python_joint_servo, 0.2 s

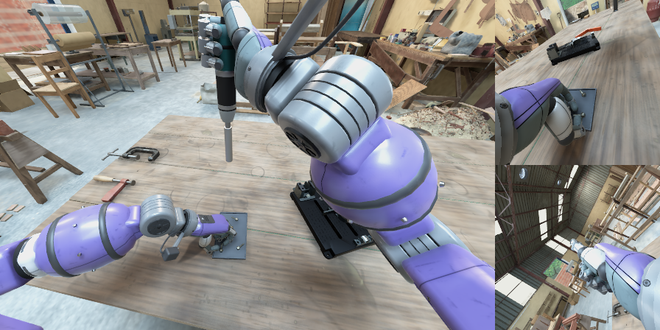R joints 86 11 -45 129 18 -55 132, 441 154 505, 1 98 18, 100 -2 6, 0, tips 64 96 79, 22 35 62, 5 32 59, -11 30 56. L joints 48 61 -48 124 62 -48 3, 366 126 5, -16 -14 -98, -66 75 0, 3, tips 18 -33 106, 18 -60 108, 7 -43 74, -10 -40 66. Torso joints 389. Base. Head 10 42. Camera 182 15 515, 73 13 -67, 18 -98 0
right.servo_j([1.510, 0.196, -0.785, 2.248, 0.319, -0.959, 2.296])
right.gripper.move(0.000)
right.move_thumb(0.064, 0.096, 0.079)
right.move_index(0.022, 0.035, 0.062)
right.move_middle(0.005, 0.032, 0.059)
right.move_ring(-0.011, 0.030, 0.056)
left.servo_j([0.832, 1.056, -0.840, 2.161, 1.084, -0.838, 0.056])
left.gripper.move(0.003)
left.move_thumb(0.018, -0.033, 0.106)
left.move_index(0.018, -0.060, 0.108)
left.move_middle(0.007, -0.043, 0.074)
left.move_ring(-0.010, -0.040, 0.066)
torso.move(0.389)
base.move(0.000, 0.000, 0.000)
head.move(0.178, 0.734)

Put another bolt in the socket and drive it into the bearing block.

right.servo_j([1.515, 0.197, -0.786, 2.248, 0.324, -0.964, 2.294])
right.move_index(0.022, 0.038, 0.060)
right.move_middle(0.005, 0.036, 0.056)
right.move_ring(-0.011, 0.032, 0.053)
left.servo_j([0.829, 1.056, -0.842, 2.157, 1.083, -0.834, 0.053])
left.gripper.move(0.004)
